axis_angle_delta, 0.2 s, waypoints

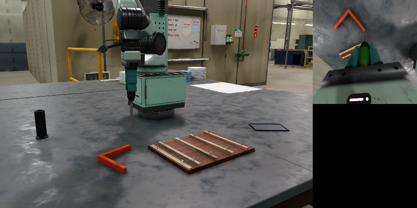R 366 -308 231, -1 0 -100, -98 21 1, 29. Camera 1164 -663 371, -85 48 -22, 50 87 0

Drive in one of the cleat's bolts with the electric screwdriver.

position: 3.9 3.5 -1.8; rotation: 0.52 -0.81 0.27 0.3; gripper: 0.0
